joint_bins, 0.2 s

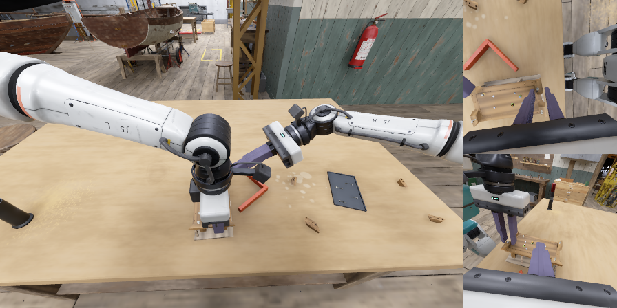R joints 89 44 -102 88 -26 55 -86, 463 -25 914, -18 86 -47, 98 20 0, 0. L joints 110 16 -109 115 -77 70 7, 340 23 852, 0 0 -100, -100 -6 0, 26. Torso joints 284. Base. Camera 153 -3 1258, 73 -2 -68, -3 -100 0

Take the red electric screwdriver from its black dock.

126 123 122 149 121 88 144 0 132 129 132 127 134 131 125 52 127 128 128 128
